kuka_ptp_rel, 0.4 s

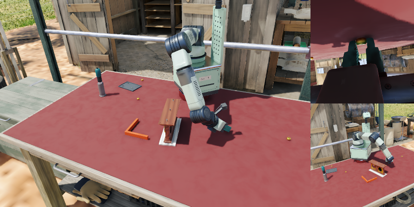R joints -53 76 24 86 18 54 37, 14 409 19, -75 -17 -64, 23 -97 0, 17. Camera 602 1270 760, -22 -84 -50, -95 29 -7

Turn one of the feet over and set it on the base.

PTP_REL {A1 -2.43, A2 -4.46, A3 -1.51, A4 5.32, A5 -0.54, A6 -7.54, A7 1.65}
GRIP(15.5)
